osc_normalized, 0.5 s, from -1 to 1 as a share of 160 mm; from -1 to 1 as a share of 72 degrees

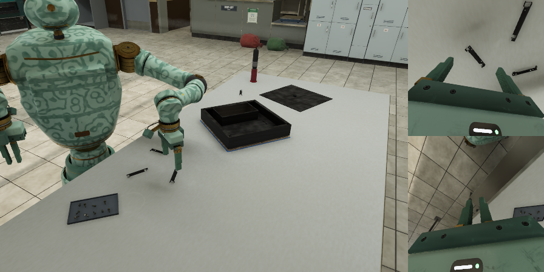R 400 -198 887, 0 0 -100, 0 100 0, 16. L 523 292 841, 0 0 -100, -99 -14 0, 98. Base. Camera 1327 91 1407, -80 32 -50, 37 93 0

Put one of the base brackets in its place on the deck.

[0.000, 0.000, 0.000, 0.000, 0.000, 0.000, 0.70, -0.042, 0.006, -0.031, 0.000, 0.002, -0.453, -0.79, 0.000, 0.000, 0.000]
